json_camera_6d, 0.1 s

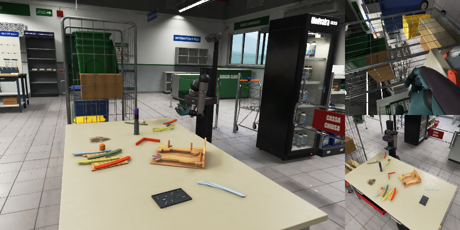R 46 -87 2354, -75 -55 -38, -61 35 71, 24, tips 17 20 106, 16 75 107, 6 44 74, -10 40 66, -22 39 60. Base. Camera 573, 3 -98 -22
{"arm": {"position": [0.046, -0.087, 2.354], "rotation": [0.257, -0.764, 0.592, -0.613, 0.345, 0.711], "gripper": 0.024, "thumb": [0.017, 0.020, 0.106], "index": [0.016, 0.075, 0.107], "middle": [0.006, 0.044, 0.074], "ring": [-0.010, 0.040, 0.066], "little": [-0.022, 0.039, 0.060]}, "base": [0.000, 0.000, 0.000]}

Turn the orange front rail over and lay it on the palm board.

{"arm": {"position": [0.069, -0.071, 2.355], "rotation": [0.339, -0.757, 0.559, -0.542, 0.328, 0.773], "gripper": 0.025, "thumb": [0.017, 0.019, 0.107], "index": [0.016, 0.075, 0.107], "middle": [0.006, 0.044, 0.075], "ring": [-0.010, 0.040, 0.066], "little": [-0.021, 0.039, 0.060]}, "base": [0.000, 0.000, 0.000]}
